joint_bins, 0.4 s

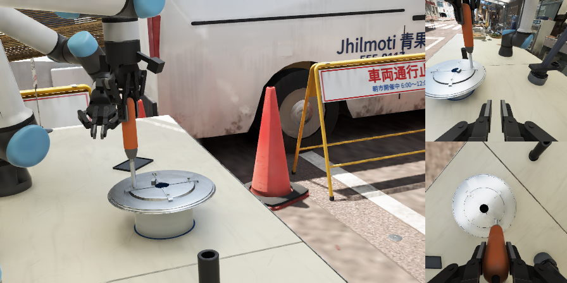R joints 38 3 95 97 90 -96, 377 -1 296, 0 -1 -100, -71 -70 0, 32. L joints -29 -12 133 65 50 29, 330 242 188, -24 -87 -42, -97 22 9, 14. Camera 213 -1107 557, 29 91 -30, 95 -32 -4

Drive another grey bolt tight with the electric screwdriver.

128 128 128 128 129 129 65 128 128 128 128 128 128 42
